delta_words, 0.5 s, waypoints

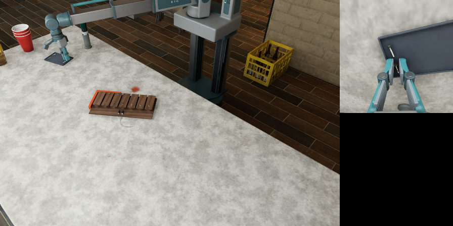R -631 916 1484, 10 100 -1, -80 8 60, 11. Base. Camera 936, 0 68 73, 100 0 0

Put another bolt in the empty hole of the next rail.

R left 5 down 3 away 2 tipaway 0 close 1 B500500500
